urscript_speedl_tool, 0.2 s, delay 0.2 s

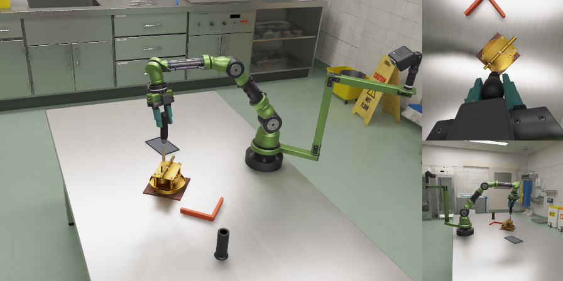R -129 813 1546, 20 96 -21, -75 1 -66, 38. Camera 1079, 3 50 87, 100 -7 0

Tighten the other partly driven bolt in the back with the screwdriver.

speedl(in_tool([0.000, 0.000, 0.000, 0.00, 0.00, 0.00]), a=5)
rq_move(255)
